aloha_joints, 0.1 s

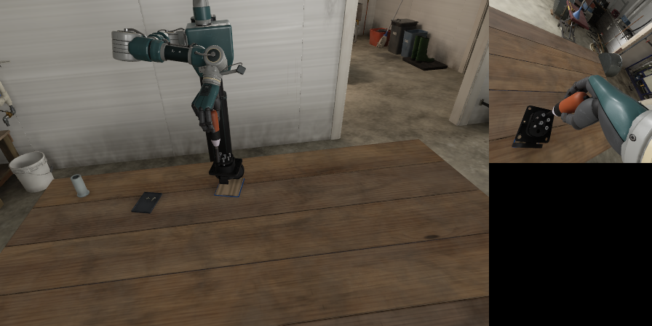R joints 104 20 -102 97 67 -90 109, 585 -3 303, 1 4 -100, 85 -53 -1, 25, tips 15 24 124, 25 65 125, 6 64 125, -10 43 56, -22 42 51. Torso joints 729. Base. Camera 1510 27 761, -83 6 -56, 11 99 -6
[1.816, 0.357, -1.788, 1.692, 1.161, -1.578, 1.907, 0.26, 0.015, 0.024, 0.124, 0.025, 0.065, 0.125, 0.006, 0.064, 0.125, -0.010, 0.043, 0.056, -0.022, 0.042, 0.051, 0.729, 0.000, 0.000, 0.000]

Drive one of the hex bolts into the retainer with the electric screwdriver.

[1.810, 0.355, -1.791, 1.689, 1.158, -1.577, 1.913, 0.11, 0.018, 0.055, 0.114, 0.021, 0.047, 0.118, 0.006, 0.051, 0.119, -0.010, 0.043, 0.056, -0.021, 0.042, 0.051, 0.729, 0.000, 0.000, 0.000]
